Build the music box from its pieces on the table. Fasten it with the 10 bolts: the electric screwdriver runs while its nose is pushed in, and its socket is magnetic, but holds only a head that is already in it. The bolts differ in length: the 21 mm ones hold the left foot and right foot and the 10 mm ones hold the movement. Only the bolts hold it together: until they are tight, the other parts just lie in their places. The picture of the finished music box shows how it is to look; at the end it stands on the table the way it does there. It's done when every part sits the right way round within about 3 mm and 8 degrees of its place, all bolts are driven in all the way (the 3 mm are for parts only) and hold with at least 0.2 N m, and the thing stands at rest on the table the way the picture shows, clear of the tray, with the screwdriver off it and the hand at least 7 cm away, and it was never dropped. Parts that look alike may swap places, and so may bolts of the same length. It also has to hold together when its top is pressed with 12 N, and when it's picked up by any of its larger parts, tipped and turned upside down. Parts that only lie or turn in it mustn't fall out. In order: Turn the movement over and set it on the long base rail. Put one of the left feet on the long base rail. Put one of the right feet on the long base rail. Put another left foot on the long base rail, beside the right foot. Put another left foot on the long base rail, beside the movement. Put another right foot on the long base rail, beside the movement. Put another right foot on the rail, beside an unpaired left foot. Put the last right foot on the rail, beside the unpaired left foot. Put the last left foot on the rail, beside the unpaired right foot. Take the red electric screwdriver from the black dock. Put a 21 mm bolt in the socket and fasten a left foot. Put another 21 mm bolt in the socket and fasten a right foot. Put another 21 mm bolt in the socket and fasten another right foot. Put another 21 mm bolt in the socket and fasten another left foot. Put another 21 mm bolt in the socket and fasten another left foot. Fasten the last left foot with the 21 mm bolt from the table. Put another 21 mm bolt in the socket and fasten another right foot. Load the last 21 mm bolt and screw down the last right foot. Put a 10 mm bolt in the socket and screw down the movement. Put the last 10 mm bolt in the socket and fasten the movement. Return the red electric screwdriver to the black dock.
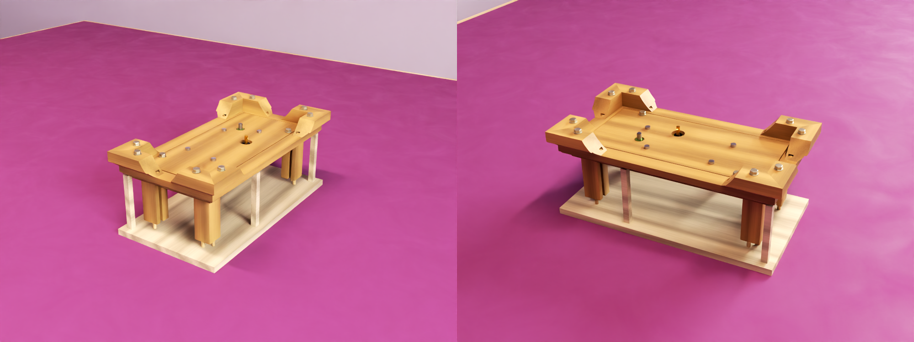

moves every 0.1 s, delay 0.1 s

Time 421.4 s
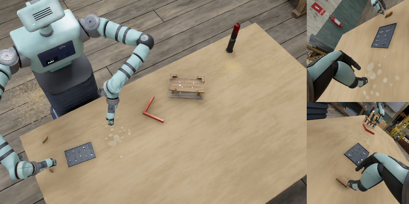C559 R373861371491598516590501543018t512518604i512561605m505536563e317783402 L450844427501600499509501600015t513480604i512441606m506464562e494783510

hold
hold
hold
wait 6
R502500498
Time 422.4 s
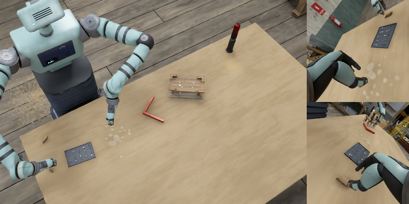C559 R373861372491598515590502543018t512518604i513561605m505536563e317783402 L450844427501600499509501600015t513480604i512441606m506464562e494783510

R506503492500499500500
R510507485500498500500
R514510481499498500500
R513511483499498500500
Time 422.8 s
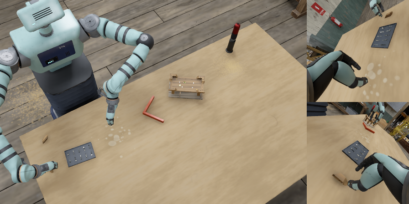C559 R376863367491598516589501545018t512518604i513561605m505536563e324788402 L450844427501600499509501600015t513480604i512441606m506464562e494783510

R509510489499498500500e551543516
R505506496e543539518
R501502503e524523513
hold
